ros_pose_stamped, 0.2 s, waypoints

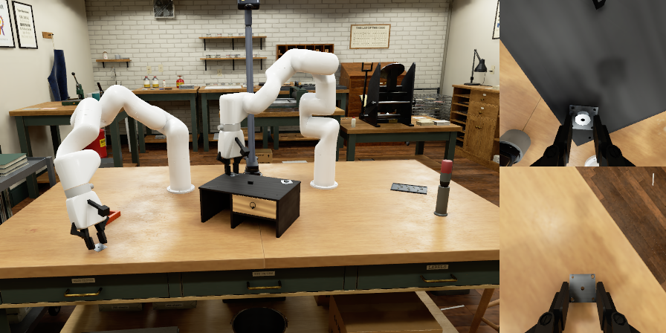R 607 -531 30, 19 28 -94, 83 -56 0, 36. L 297 -93 165, 0 0 -100, 55 -84 0, 28. Camera 1756 -84 585, -96 4 -27, 5 100 -1
right_pose: {position: {x: 0.6067, y: -0.5305, z: 0.0304}, orientation: {x: -0.869, y: -0.463, z: -0.154, w: 0.082}}
right_gripper: {position: 0.0364}
left_pose: {position: {x: 0.2969, y: -0.0932, z: 0.1654}, orientation: {x: -0.959, y: -0.284, z: 0.000, w: 0.001}}
left_gripper: {position: 0.0284}

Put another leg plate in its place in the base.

right_pose: {position: {x: 0.6061, y: -0.5305, z: 0.0359}, orientation: {x: -0.869, y: -0.464, z: -0.154, w: 0.082}}
right_gripper: {position: 0.0004}
left_pose: {position: {x: 0.2969, y: -0.0932, z: 0.1719}, orientation: {x: -0.959, y: -0.285, z: 0.000, w: 0.001}}
